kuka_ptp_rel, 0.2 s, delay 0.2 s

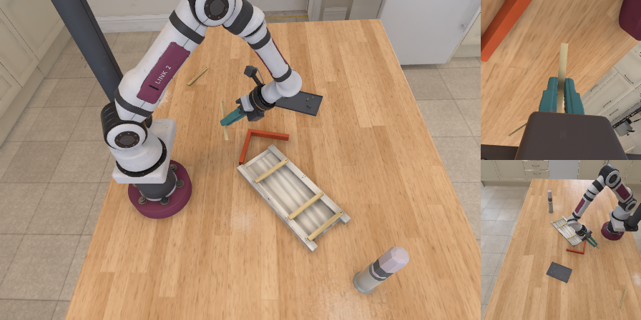R joints -24 41 111 3 80 45, 183 188 848, -68 15 -72, -68 -50 54, 8. Camera 282 -392 1489, -7 57 -82, 100 3 -6

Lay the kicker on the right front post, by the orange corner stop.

PTP_REL {A1 0.03, A2 -2.23, A3 1.54, A4 -2.49, A5 -5.35, A6 16.50}
GRIP(0.0)
